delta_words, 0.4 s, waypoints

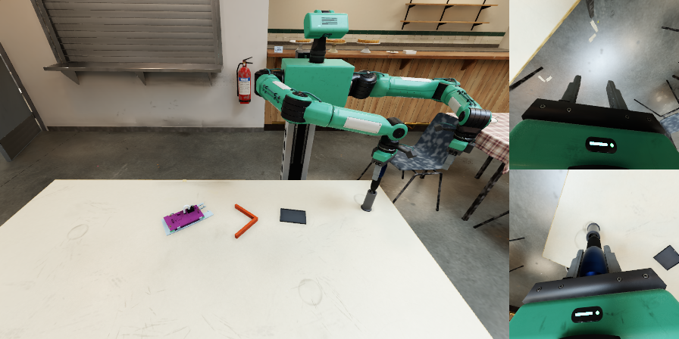R 526 561 790, 2 100 -3, -76 0 -65, 37. L 834 529 832, 0 100 0, 75 0 66, 50. Base. Camera 1510, 1 56 83, 100 -1 0

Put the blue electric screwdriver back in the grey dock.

R down 18 away 1 tipaway 0 close 37 L right 0 B500500500
